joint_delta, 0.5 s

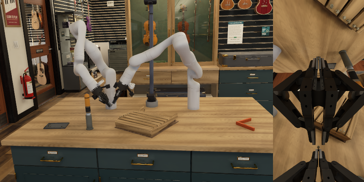R joints -48 32 -30 130 -31 40 138, 340 -274 120, 0 61 -79, 100 0 0, 2. L joints 21 55 -64 93 59 38 168, 340 -225 148, 0 -50 -87, 100 0 0, 14. Camera 2002 176 633, -96 -14 -24, -14 99 -4

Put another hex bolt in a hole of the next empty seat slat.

R501499501500500501498498 L508508510498508492495500
